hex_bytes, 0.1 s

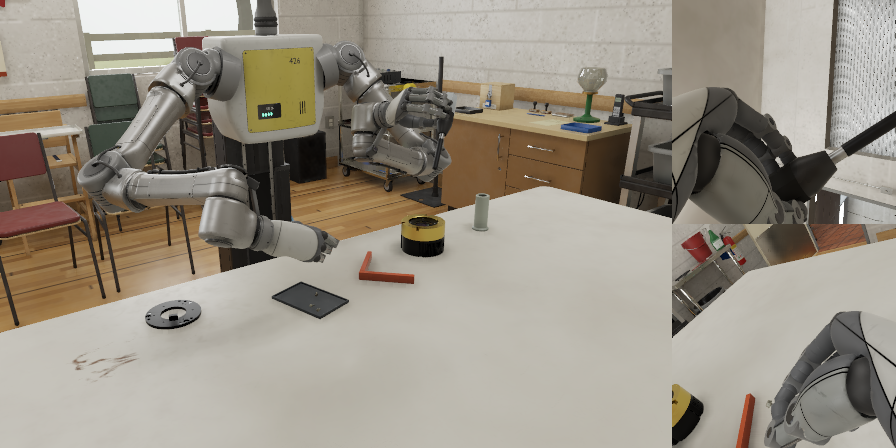R -32 420 1036, 36 45 82, 89 10 -45, 0, tips 19 46 123, 20 56 124, 7 49 67, -11 47 60. L 236 204 1222, 92 16 -37, 17 67 72, 27, tips 15 -29 134, 26 -73 135, 7 -72 135, -11 -71 131. Base. Camera 583, -1 35 94, 100 2 0

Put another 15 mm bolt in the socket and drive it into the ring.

7FF8027FC80E802802FFF8008008008008008008008008008008008008F37DF7788348637B7E1B800800800800800800800800800800800800800800800
